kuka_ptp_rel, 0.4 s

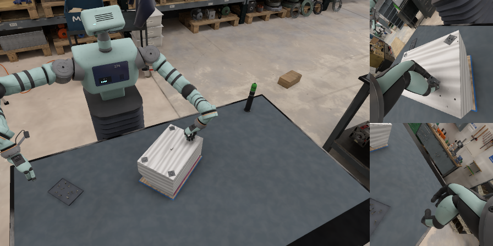R joints 61 91 -56 87 119 -58 5, 540 -445 272, 0 0 -100, 94 34 0, 12, tips 14 23 91, 14 57 91, 6 37 62. L joints 50 39 -11 71 126 -137 -28, 528 281 174, 2 13 -99, 18 97 13, 0, tips 14 -34 103, 14 -47 105, 6 -38 53. Torso joints 266. Base. Camera 1308 -183 1151, -64 34 -69, 43 90 5

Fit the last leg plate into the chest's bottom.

R: PTP_REL {A1 -0.06, A2 0.09, A3 0.02, A4 0.07, A5 0.04, A6 0.06, A7 -0.04}
R: GRIP(11.7)
L: PTP_REL {A1 0.26, A2 0.42, A3 -0.43, A4 0.58, A5 0.78, A6 -0.04, A7 0.79}
L: GRIP(1.3)
L: SET_thumb({thumb_x -0.2, thumb_y 4.9, thumb_z 0.2})
L: SET_index({index_x -1.2, index_y -5.1, index_z 0.0})
